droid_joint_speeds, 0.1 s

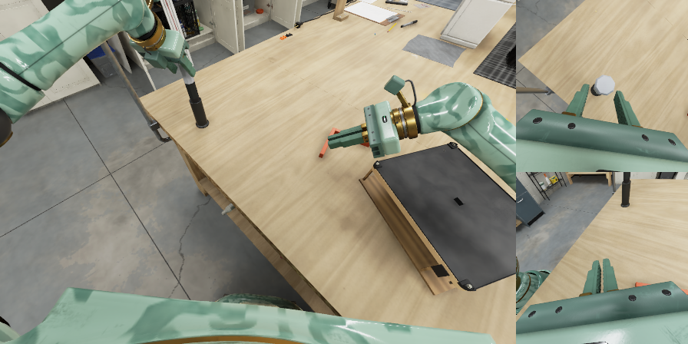R joints 57 52 -47 104 -93 73 -73, 506 -143 919, 8 82 -57, 100 -8 1, 6. L joints 89 42 -66 82 92 -91 53, 682 261 972, 49 -10 -86, -20 -98 0, 46. Torso joints 254. Base. Camera 172 6 1275, 54 5 -84, 9 -100 0

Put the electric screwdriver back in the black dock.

[0.00, 0.00, 0.00, 0.00, 0.00, 0.00, 0.01, 0.93, 0.29, 0.13, 0.04, 0.21, 0.39, -0.41, 0.25, 0.58, 0.000, 0.000, 0.000, 0.00]
